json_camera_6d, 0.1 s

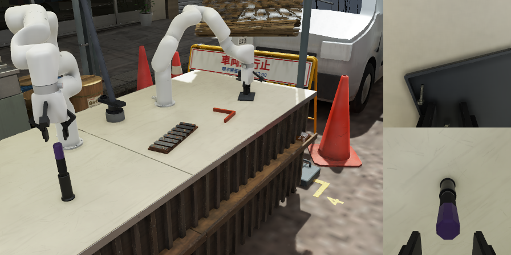R -455 20 1211, 3 91 41, -99 9 -11, 54. L 346 -235 2276, 3 91 41, -47 37 -80, 24. Camera 757, -3 -91 -41
{"right": {"position": [-0.455, 0.020, 1.211], "rotation": [0.141, 0.404, -0.904, -0.989, 0.089, -0.115], "gripper": 0.054}, "left": {"position": [0.346, -0.235, 2.276], "rotation": [0.882, 0.167, -0.441, -0.470, 0.375, -0.799], "gripper": 0.024}}

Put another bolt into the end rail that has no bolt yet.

{"right": {"position": [-0.455, 0.020, 1.211], "rotation": [0.141, 0.404, -0.904, -0.989, 0.088, -0.115], "gripper": 0.054}, "left": {"position": [0.346, -0.234, 2.278], "rotation": [0.881, 0.168, -0.443, -0.472, 0.374, -0.798], "gripper": 0.000}}
